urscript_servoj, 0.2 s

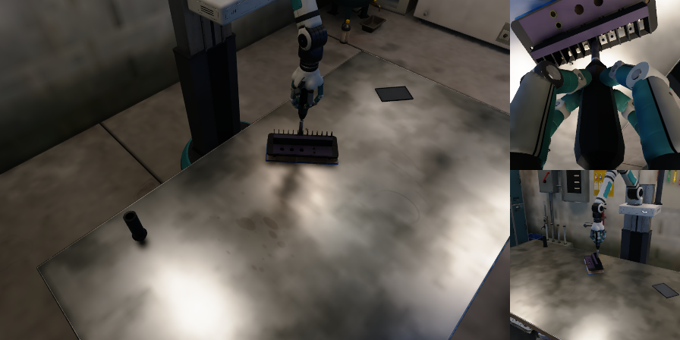R joints 12 42 105 1 34 -157, 570 -107 210, 0 1 -100, -81 58 1, 27, tips 0 -20 146, 20 -6 146, 13 18 146, -13 18 146, -19 -6 145. Torso joints 832. Base. Camera 1103 -917 973, -45 47 -76, 73 69 -1
servoj([0.2123, 0.7258, 1.8284, 0.0157, 0.5895, -2.7441])
rq_move(212)
set_thumb([0.000, -0.020, 0.146])
set_index([0.020, -0.006, 0.146])
set_middle([0.013, 0.018, 0.146])
set_ring([-0.013, 0.018, 0.146])
set_little([-0.019, -0.006, 0.145])
set_torso([0.832])
set_base([0.000, 0.000, 0.0000])

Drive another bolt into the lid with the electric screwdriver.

servoj([0.2154, 0.7238, 1.8277, 0.0154, 0.5918, -2.7469])
rq_move(236)
set_thumb([0.003, -0.001, 0.135])
set_index([-0.012, 0.013, 0.119])
set_middle([-0.008, -0.013, 0.119])
set_ring([0.015, -0.007, 0.120])
set_little([0.004, -0.002, 0.132])
set_base([0.000, 0.000, 0.0001])
